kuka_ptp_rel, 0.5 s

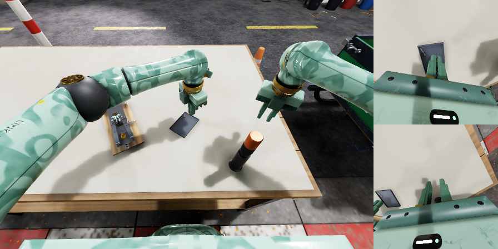R joints 76 53 -67 106 117 -119 119, 492 -276 120, 0 0 -100, -49 -87 0, 20. L joints 87 -1 -88 58 109 -102 34, 563 -26 66, 1 0 -100, -84 -55 0, 2. Torso joints 260. Base. Camera 172 -1 524, 58 -1 -81, -1 -100 0

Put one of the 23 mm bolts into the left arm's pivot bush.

L: PTP_REL {A1 3.01, A2 0.47, A3 1.04, A4 1.66, A5 3.75, A6 -3.63, A7 2.55}
L: GRIP(0.0)
